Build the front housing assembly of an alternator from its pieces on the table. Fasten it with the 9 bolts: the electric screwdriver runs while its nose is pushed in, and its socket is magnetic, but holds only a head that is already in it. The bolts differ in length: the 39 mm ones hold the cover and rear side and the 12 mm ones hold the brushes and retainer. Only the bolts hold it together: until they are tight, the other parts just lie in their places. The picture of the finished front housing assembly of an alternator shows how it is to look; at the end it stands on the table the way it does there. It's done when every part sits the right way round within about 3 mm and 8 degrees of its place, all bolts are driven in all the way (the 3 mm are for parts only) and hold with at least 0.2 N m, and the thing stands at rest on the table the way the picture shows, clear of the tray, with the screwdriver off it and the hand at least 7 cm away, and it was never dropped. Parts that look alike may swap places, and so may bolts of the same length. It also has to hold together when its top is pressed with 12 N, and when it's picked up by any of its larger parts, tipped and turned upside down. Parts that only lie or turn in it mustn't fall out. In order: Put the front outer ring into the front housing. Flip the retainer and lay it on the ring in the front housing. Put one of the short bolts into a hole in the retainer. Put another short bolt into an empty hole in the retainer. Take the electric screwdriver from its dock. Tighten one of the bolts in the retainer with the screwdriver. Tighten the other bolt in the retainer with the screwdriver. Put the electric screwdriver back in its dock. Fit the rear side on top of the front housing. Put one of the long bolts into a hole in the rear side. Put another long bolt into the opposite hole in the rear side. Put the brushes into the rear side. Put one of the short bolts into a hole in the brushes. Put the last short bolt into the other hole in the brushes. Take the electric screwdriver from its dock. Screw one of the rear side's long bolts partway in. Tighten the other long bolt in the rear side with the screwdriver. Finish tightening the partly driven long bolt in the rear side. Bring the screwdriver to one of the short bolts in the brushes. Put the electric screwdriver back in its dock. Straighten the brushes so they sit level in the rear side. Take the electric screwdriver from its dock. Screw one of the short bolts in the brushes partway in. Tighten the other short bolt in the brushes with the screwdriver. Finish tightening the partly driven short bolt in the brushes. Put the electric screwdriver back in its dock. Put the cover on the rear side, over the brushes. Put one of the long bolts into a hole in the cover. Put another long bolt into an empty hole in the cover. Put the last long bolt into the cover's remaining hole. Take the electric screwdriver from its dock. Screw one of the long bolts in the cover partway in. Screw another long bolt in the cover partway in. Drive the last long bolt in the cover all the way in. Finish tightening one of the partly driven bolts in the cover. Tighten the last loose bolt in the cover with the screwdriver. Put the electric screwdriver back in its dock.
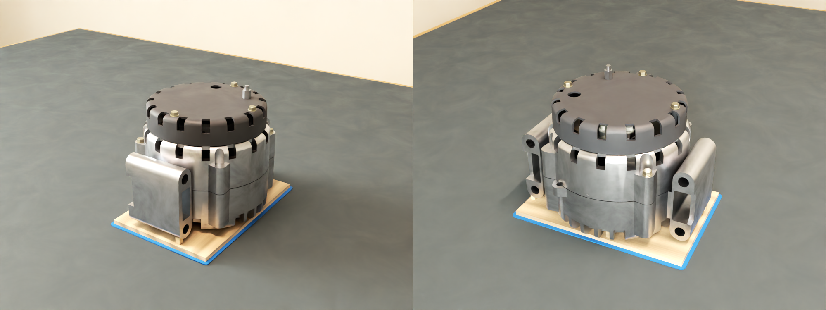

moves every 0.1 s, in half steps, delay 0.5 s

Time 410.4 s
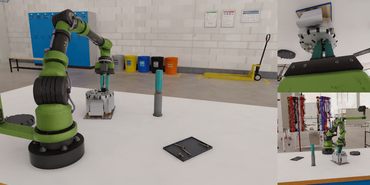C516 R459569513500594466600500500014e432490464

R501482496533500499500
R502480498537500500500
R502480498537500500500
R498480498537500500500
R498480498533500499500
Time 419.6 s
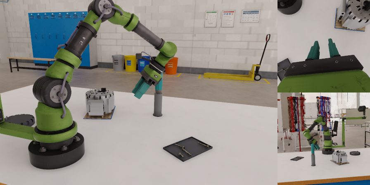C516 R500564468442581493471488595032e471481440

R528510459496464507500
R526510459494462507500
R526510459494462507500
R526512459495464505500
R526514457493464505500
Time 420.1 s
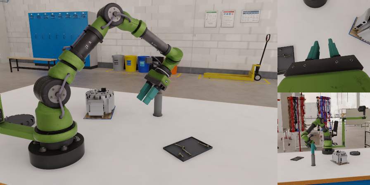C516 R507567456442576470441486579032e478487441

R526514457493462505500
R526512457493462505500
R524512458493462505500
R524512458491462502500
R526512459491462502500
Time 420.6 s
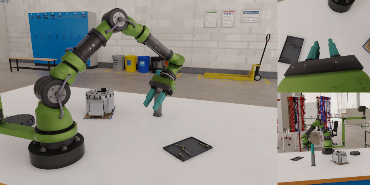C516 R514570445452571448418485555032e481490443

R526512457491464502500
R526514457492464500500
R526512459492462500500
R525512461492462500500
R523514462492464498500
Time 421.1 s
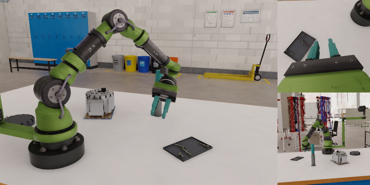C516 R521573433472565429404484524032e481491444

R523516462492464498500
R523518462492462498500
R521518462492462498500
R523516464493462496500
R523514464493462496500
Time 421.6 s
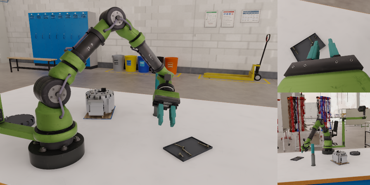C516 R528577422498558419402484491032e479489444

R520514466493464496500
R519514470493468494500
R516512475495474495500
R512510482497480497500
R507504489498488500500
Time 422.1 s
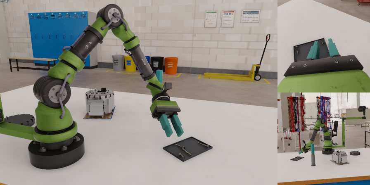C516 R534582411529552419411484458032e477487443

hold
hold
R500500500
hold
hold
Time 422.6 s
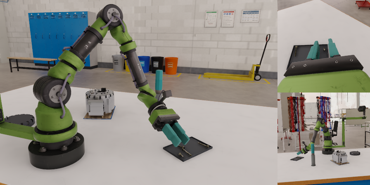C516 R538585405550547427423484438032e477488444

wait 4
R500506500500500500482
R500522500
R500536498500498498500
R500534498
R500524500
R500516500
R500510500
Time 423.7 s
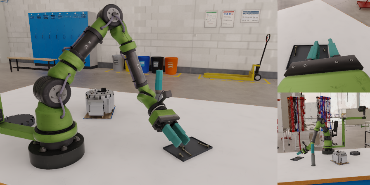C516 R538585404550547427424484437032e477488444

hold
hold
R500502500502500502486
hold
hold
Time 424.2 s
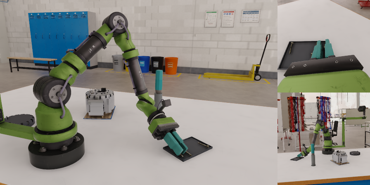C516 R539593404551546428424485437014e481493447

hold
hold
hold
hold
hold
hold
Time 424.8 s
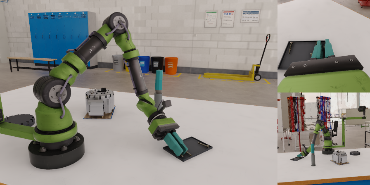C516 R539593404551547428424485437014e481493447

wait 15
R499488504
R496468507e484472480
R483454519505504505500
R467448536512508511500
R453446555515510516500
R442446565518512519500
R436450574522514519500
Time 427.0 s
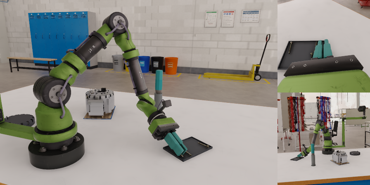C516 R538592404551547428424485437008e481493447

R433456579526516520500
R430462580526516520500
R430464580529518519500
R430466582529518517500
R427466584531518517500
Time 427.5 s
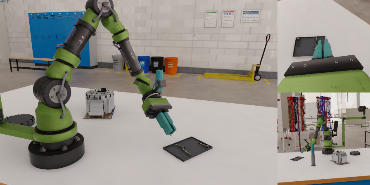C516 R529578415540560431422484440008e468478436

R427470584531518515500
R429476584532520513500
R429480584532520511500
R431480585533520510500
R434484583533520508500
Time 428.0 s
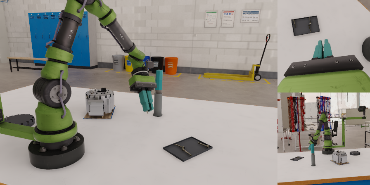C516 R510567437519581445416484448008e456471428

R436488584533520508500
R436490584534520506500
R436492584534520504500
R435498586534522504500
R437504586533522501500
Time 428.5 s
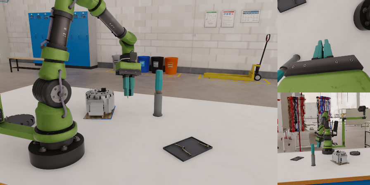C516 R491560460501595470410488459008e449468423

R442510583531520499500
R446516576531520499500
R456520560525518499500
R468522540516512500500
R483518521510506500500
